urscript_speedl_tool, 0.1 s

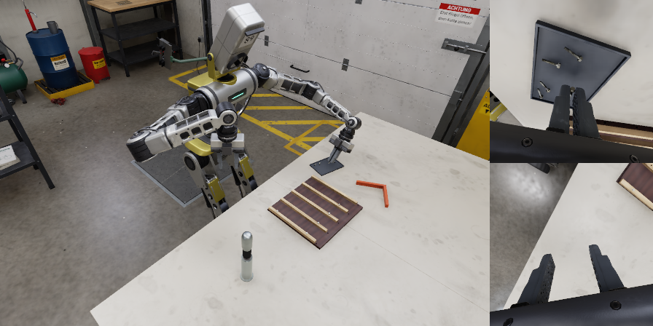R -57 703 851, 0 100 0, 100 0 -1, 44. L 437 973 1217, -41 87 -27, 57 1 -82, 6. Base. Camera 1011, 0 63 77, 100 0 0

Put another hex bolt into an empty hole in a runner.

speedl(in_tool([0.000, 0.000, 0.000, 0.00, 0.00, 0.00]), a=5) # right
rq_move(152) # right
speedl(in_tool([-0.133, 0.031, -0.042, -0.12, -0.08, 0.90]), a=5) # left
rq_move(255) # left
set_base([0.000, 0.000, 0.00])
